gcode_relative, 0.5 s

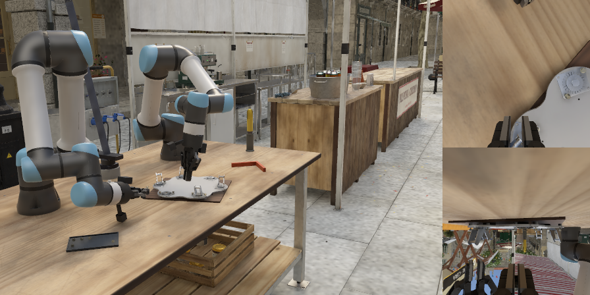R 431 -272 78, 0 97 -26, -100 0 0, 3. L 520 -123 116, -9 -16 -98, -87 49 0, 12. Camera 1423 -1412 576, -49 84 -23, 86 50 -2

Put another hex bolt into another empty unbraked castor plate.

T1 G91 G1 X-0.1 Y-0.1 Z0.0 A0.0 B0.0 C0.0 S0.0
T2 G91 G1 X-65.4 Y-81.5 Z19.8 A-0.8 B0.1 C30.0 S12.0
